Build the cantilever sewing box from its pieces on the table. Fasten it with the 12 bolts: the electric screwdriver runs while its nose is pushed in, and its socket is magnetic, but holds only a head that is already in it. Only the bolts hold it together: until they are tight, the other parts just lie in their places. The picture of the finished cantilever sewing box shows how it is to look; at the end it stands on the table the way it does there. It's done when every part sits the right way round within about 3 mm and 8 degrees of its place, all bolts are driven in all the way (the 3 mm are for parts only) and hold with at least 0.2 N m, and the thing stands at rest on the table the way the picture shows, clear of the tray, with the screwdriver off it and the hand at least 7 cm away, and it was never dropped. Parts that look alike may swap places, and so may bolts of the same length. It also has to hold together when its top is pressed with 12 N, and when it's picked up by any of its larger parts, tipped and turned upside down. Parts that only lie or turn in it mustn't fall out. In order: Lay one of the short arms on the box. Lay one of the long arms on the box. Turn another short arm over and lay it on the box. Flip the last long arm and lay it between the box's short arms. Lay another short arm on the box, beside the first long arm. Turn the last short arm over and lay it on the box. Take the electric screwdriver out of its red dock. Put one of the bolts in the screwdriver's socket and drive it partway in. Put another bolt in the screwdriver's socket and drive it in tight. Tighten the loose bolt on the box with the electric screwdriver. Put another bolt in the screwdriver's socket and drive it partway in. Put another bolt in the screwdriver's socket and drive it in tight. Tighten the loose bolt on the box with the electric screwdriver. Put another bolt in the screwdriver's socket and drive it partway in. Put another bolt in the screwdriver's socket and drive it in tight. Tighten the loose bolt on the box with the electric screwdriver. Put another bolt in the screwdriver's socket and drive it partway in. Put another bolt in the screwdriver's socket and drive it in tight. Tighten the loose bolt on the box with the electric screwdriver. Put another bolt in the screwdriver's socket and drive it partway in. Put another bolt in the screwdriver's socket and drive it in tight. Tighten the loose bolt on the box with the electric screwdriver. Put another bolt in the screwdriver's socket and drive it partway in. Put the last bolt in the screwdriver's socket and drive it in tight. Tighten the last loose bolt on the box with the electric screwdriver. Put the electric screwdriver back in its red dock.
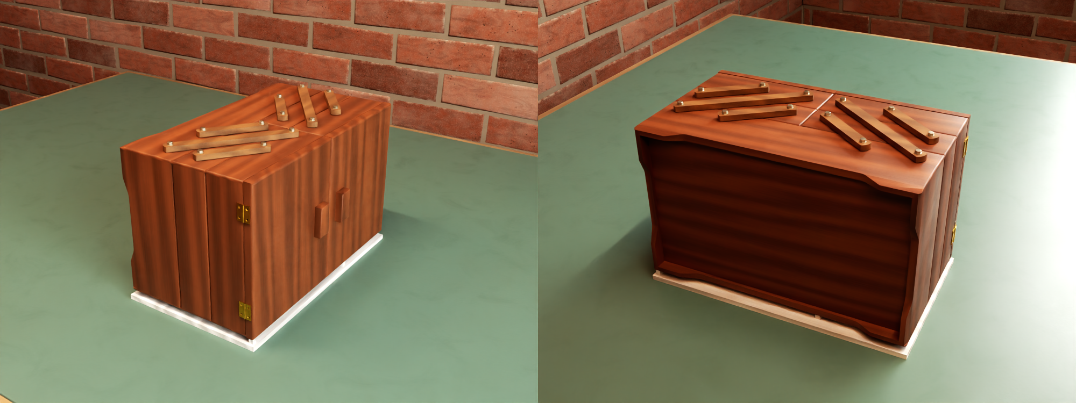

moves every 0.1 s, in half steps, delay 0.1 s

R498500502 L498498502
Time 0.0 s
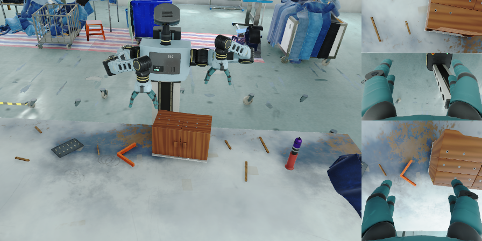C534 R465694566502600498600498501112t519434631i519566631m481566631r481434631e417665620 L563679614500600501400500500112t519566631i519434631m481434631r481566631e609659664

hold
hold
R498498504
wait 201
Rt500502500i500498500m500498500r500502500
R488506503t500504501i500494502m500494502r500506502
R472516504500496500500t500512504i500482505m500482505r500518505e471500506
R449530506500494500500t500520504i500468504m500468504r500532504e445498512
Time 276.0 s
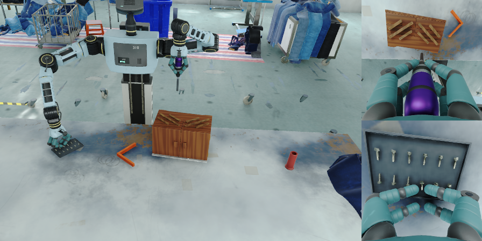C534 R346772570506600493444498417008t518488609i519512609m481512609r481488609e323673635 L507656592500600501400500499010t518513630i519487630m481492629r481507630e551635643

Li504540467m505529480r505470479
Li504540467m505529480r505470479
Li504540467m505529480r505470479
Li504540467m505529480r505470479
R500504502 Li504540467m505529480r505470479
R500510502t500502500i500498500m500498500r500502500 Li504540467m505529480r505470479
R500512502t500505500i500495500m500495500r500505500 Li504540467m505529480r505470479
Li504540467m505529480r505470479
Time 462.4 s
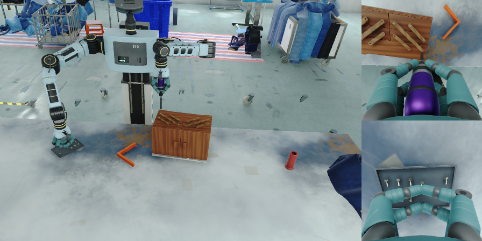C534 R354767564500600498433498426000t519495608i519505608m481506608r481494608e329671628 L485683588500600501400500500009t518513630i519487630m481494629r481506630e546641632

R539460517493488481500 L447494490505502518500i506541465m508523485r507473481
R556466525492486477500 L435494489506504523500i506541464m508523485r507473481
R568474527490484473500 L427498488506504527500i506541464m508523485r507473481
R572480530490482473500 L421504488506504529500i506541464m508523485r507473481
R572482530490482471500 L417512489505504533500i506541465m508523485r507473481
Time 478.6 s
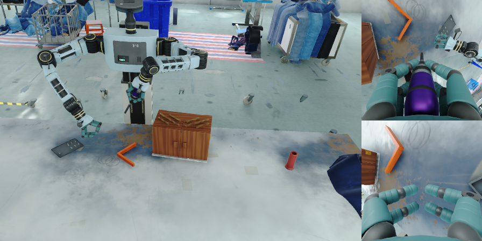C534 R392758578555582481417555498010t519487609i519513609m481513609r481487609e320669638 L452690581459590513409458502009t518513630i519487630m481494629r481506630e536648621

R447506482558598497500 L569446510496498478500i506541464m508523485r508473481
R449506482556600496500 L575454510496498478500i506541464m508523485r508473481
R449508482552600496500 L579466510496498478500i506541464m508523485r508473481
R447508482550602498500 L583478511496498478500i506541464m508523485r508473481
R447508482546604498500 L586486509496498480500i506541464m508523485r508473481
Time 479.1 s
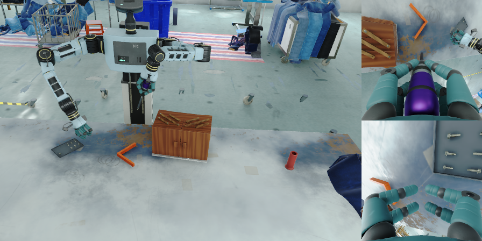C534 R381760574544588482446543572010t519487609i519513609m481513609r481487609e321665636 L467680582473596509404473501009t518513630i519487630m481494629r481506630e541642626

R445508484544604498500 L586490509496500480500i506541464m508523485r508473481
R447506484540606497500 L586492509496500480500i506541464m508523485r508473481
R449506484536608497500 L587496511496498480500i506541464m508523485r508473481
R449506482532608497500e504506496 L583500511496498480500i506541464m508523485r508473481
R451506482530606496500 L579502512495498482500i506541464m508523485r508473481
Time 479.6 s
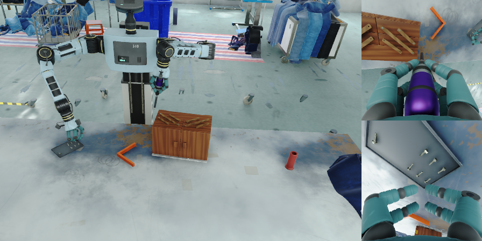C534 R369762570532593480516515598010t519487609i519513609m481513609r481487609e322663634 L486679584487599505401487501009t518513630i519487630m481494629r481506630e547643633

R453506484524596498500 L565504511495498484500i506541464m508523485r508473481
R459506487520584498500 L551508510495498486500i506541464m508523485r508473481
R467504491514568499500 L538514507497500486500i506541464m508523485r508473481
R474502494510552499500 L524518506499500488500i506541464m508523485r508473481
R484502497506534500500 L514516505499500492500i506541464m508523485r508473481
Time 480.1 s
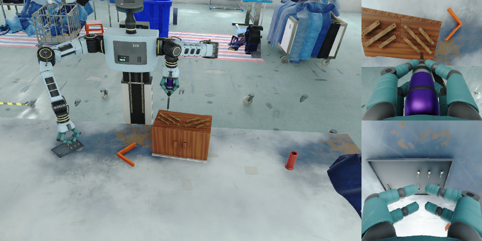C534 R360764567521595479571500570010t519487609i519513609m481513609r481487609e322664634 L498681585498600502400498500009t518513630i519487630m481494629r481506630e551644638

R492500499 Li506541464m508523485r508473481
Li506541464m508523485r508473481
Li506541464m508523485r508473481
Li506541464m508523485r508473481
Li506541464m508523485r508473481
Li506541464m508523485r508473481
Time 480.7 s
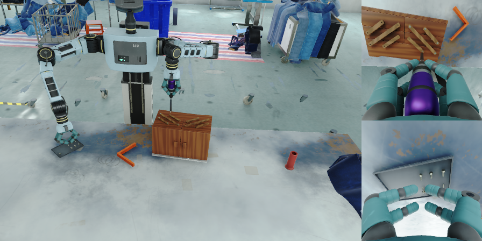C534 R358764567519596479578499562010t519487609i519513609m481513609r481487609e322664633 L499683586500600502400500500009t518513630i519487630m481494629r481506630e551644638

Li506541464m508523485r508473481
Li506541464m508523485r508473481
Li506541464m508523485r508473481
Li506541464m508523485r508473481
Li506541464m508523485r508473481
Li506541464m508523485r508473481
Li506541464m508523485r508473481
Li506541464m508523485r508473481
Li506541464m508523485r508473481
Li506541464m508523485r508473481
Li506541464m508523485r508473481
Li506541464m508523485r508473481
Li506541464m508523485r508473481
Li506541464m508523485r508473481
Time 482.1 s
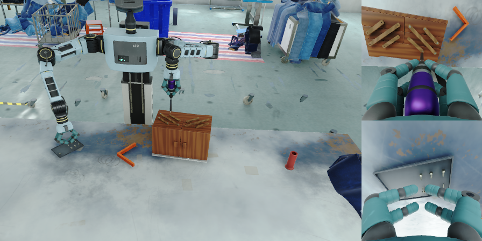C534 R358764567519596479578499562010t519487609i519513609m481513609r481487609e322664633 L499683586500600502400500500009t518513630i519487630m481494629r481506630e551644638

Li506541464m508523485r508473481
Li506541464m508523485r508473481
Li506541464m508523485r508473481
Li506541464m508523485r508473481
Li506541464m508523485r508473481
L500498502i506541464m508523485r508473481
L500504502i506541464m508523485r508473481
L500510500i506541464m508523485r508473481
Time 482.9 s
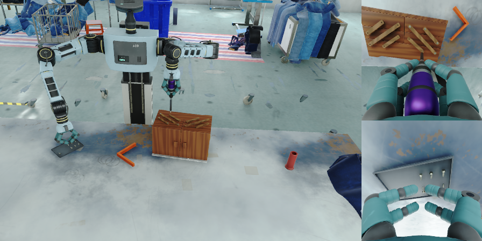C534 R358764567519596479578499562010t519487609i519513609m481513609r481487609e322664633 L499683586500600502400500500009t518513630i519487630m481494629r481506630e551644638

L500514502i506541464m508523485r508473481
L500514502i506541464m508523485r508473481
Li506541464m508523485r508473481
Li506541464m508523485r508473481
Li506541464m508523485r508473481
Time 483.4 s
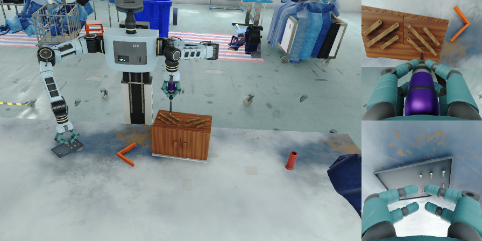C534 R358764567519596479578499562010t519487609i519513609m481513609r481487609e322664633 L499686585500600502400500500009t518513630i519487630m481494629r481506630e552645638

Li506541464m508523485r508473481
Li506541464m508523485r508473481
Li506541464m508523485r508473481
Li506541464m508523485r508473481
Li506541464m508523485r508473481
Li506541464m508523485r508473481
Li506541464m508523485r508473481
Li506541464m508523485r508473481
Li506541464m508523485r508473481
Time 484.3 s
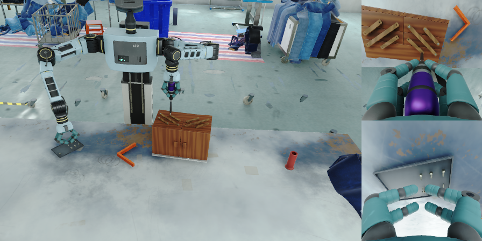C534 R358764567519596479578499562010t519487609i519513609m481513609r481487609e322664633 L499686585500600502400500500009t518513630i519487630m481494629r481506630e552645638

L498498502i506541464m508523485r508473481
L498500500i506541464m508523485r508473481
L498502500i506541464m508523485r508473481
L500504502i506541464m508523485r508473481
L500504504i506541464m508523485r508473481
L500496502i506541464m508523485r508473481
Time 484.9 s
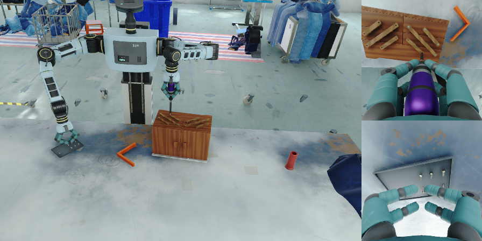C534 R358764567519596479578499562010t519487609i519513609m481513609r481487609e322664633 L499687585500600502400500500009t518513630i519487630m481494629r481506630e551645638

L500496502i506541464m508523485r508473481
Li506541464m508523485r508473481
Li506541464m508523485r508473481
Li506541464m508523485r508473481
Li506541464m508523485r508473481
Li506541464m508523485r508473481
Li506541464m508523485r508473481
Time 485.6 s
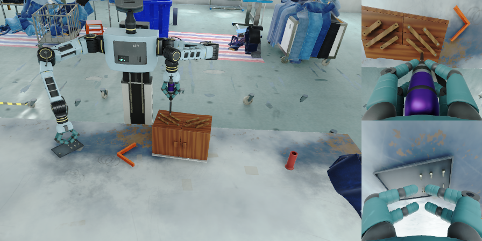C534 R358764567519596479578499562010t519487609i519513609m481513609r481487609e322664633 L499687585500600502400500500009t518513630i519487630m481494629r481506630e551645638

L500500504i506541464m508523485r508473481
L500502504i506541464m508523485r508473481
L500504504i506541464m508523485r508473481
L502504504i506541464m508523485r508473481
L502504504i506541464m508523485r508473481
L502504504i506541464m508523485r508473481
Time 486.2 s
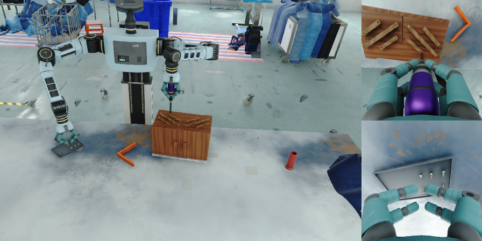C534 R358764567519596479578499562010t519487609i519513609m481513609r481487609e322664633 L499688585500600502400500500009t518513630i519487630m481494629r481506630e552646638

L500504502i506541464m508523485r508473481
L500504502i506541464m508523485r508473481
Li506541464m508523485r508473481
L500498502i506541464m508523485r508473481
Li506541464m508523485r508473481
Li506541464m508523485r508473481
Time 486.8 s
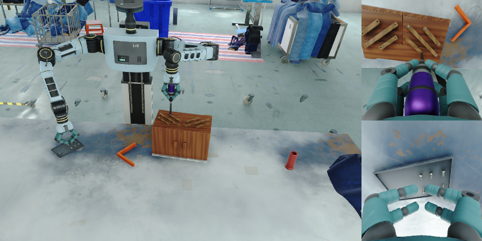C534 R358764567519596479578499562010t519487609i519513609m481513609r481487609e322664633 L499689585500600502400500500009t518513630i519487630m481494629r481506630e552646638

Li506541464m508523485r508473481
Li506541464m508523485r508473481
Li506541464m508523485r508473481
Li506541464m508523485r508473481
Li506541464m508523485r508473481
Li506541464m508523485r508473481
Li506541464m508523485r508473481
Li506541464m508523485r508473481
Li506541464m508523485r508473481
L500498504i506541464m508523485r508473481
L500498506i506541464m508523485r508473481
L499500508i506541464m508523485r508473481
L499500508i506541464m508523485r508473481
L500500506i506541464m508523485r508473481
L502500500i506541464m508523485r508473481
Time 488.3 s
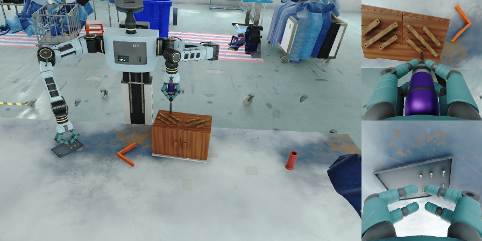C534 R358764567519596479578499562010t519487609i519513609m481513609r481487609e322664633 L499689586500600501400500500009t518513630i519487630m481494629r481506630e552646639

L502500498i506541464m508523485r508473481
Li506541464m508523485r508473481
Li506541464m508523485r508473481
Li506541464m508523485r508473481
Li506541464m508523485r508473481
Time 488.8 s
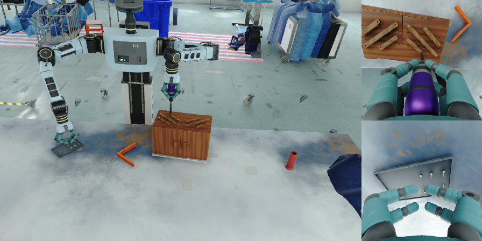C534 R358764567519596479578499562010t519487609i519513609m481513609r481487609e322664633 L499689585500600502400500500009t518513630i519487630m481494629r481506630e552646638

Li506541464m508523485r508473481
Li506541464m508523485r508473481
Li506541464m508523485r508473481
Li506541464m508523485r508473481
Li506541464m508523485r508473481
Li506541464m508523485r508473481
Li506541464m508523485r508473481
Li506541464m508523485r508473481
Li506541464m508523485r508473481
Li506541464m508523485r508473481
L500502502i506541464m508523485r508473481
L500504502i506541464m508523485r508473481
L500506502i506541464m508523485r508473481
L500508502i506541464m508523485r508473481
L500508502i506541464m508523485r508473481
Li506541464m508523485r508473481
Li506541464m508523485r508473481
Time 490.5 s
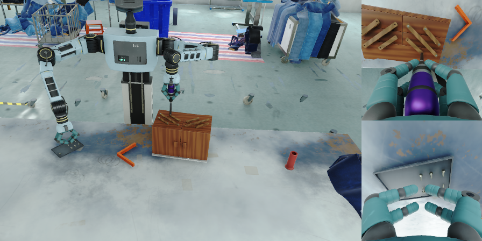C534 R358764567519596479578499562010t519487609i519513609m481513609r481487609e323664633 L499689585500600502400500500009t518513629i519487630m481494629r481506630e552646638

L502506502i506541464m508523485r508473481
Li506541464m508523485r508473481
Li506541464m508523485r508473481
Li506541464m508523485r508473481
Li506541464m508523485r508473481
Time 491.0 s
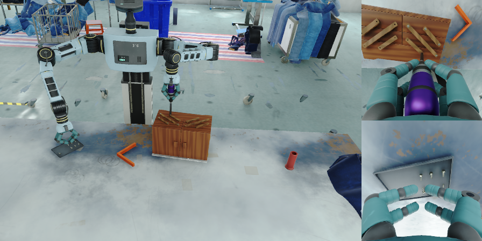C534 R358764567519596479578499562010t519487609i519513609m481513609r481487609e323664633 L499690585500600502400500500009t518513629i519487630m481494629r481506630e552646638

Li506541464m508523485r508473481
Li506541464m508523485r508473481
Li506541464m508523485r508473481
L500498502i506541465m508523485r508473481
L500488502i506541465m508523485r508473481
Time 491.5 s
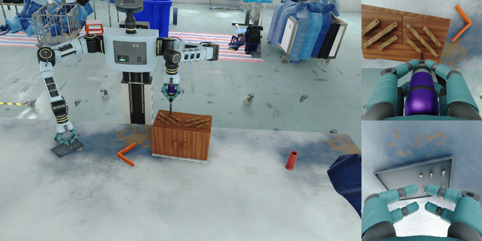C534 R358764567519596479578499562010t519487609i519513609m481513609r481487609e323664633 L499690585500600502400500500009t518513629i519487630m481494629r481506630e552646638

L500480504i506541464m508523485r508473481
L500474506i506541464m508523485r508473481
L499464510i506541464m508523485r508473481
L499466514i506541465m508523485r508473481
L499474510i506541465m508523485r508473481
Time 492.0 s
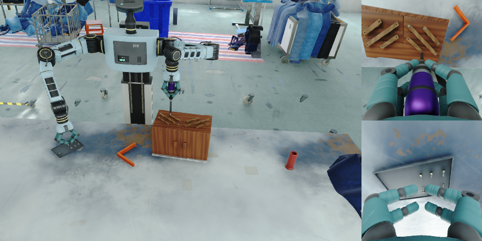C534 R358764567519596479578499562010t519487609i519513609m481513609r481487609e322664633 L499685586500600502400500500009t518513630i519487630m481494629r481506630e552645639

L500484506i506541465m508523485r508473481
Li506541464m508523485r508473481
Li506541464m508523485r508473481
Li506541465m508523485r508473481
Li506541465m508523485r508473481
Li506541465m508523485r508473481
Li506541465m508523485r508473481
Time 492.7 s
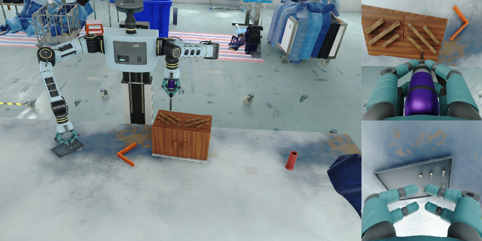C534 R358764567519596479578499562010t519487609i519513609m481513609r481487609e322664633 L499683587500600502400500500009t518513630i519487630m481494629r481506630e552645639

Li506541465m508523485r508473481
Li506541465m508523485r508473481
Li506541465m508523485r508473481
Li506541465m508523485r508473481
Li506541465m508523485r508473481
Li506541465m508523485r508473481
Li506541465m508523485r508473481
Li506541465m508523485r508473481
Li506541465m508523485r508473481
Li506541465m508523485r508473481
Li506541465m508523485r508473481
Li506541465m508523485r508473481
Li506541465m508523485r508473481
Li506541465m508523485r508473481
Li506541465m508523485r508473481
Li506541465m508523485r508473481
Li506541465m508523485r508473481
Li506541465m508523485r508473481
Li506541465m508523485r508473481
Li506541465m508523485r508473481
Li506541465m508523485r508473481
R500502502 Li506541465m508523485r508473481
R500508502i500499500m500499500r500501500 Li506541465m508523485r508473481
R500512502t500501500 Li506541465m508523485r508473481
R500514502 Li506541465m508523485r508473481
R498512502500502500500 Li506541465m508523485r508473481
R498512502 Li506541465m508523485r508473481
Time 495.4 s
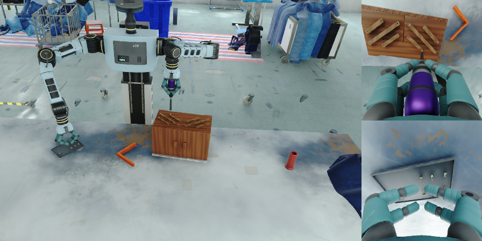C534 R358766567519596479578499562008t519488609i519512609m481512609r481488609e323665633 L499683587500600502400500500009t518513630i519487630m481494629r481506630e552645639

R498512502 Li506541465m508523485r508473481
R500512502 Li506541465m508523485r508473481
R500510502 Li506541465m508523485r508473481
R500510504 Li506541465m508523485r508473481
R500508504 Li506541465m508523485r508473481
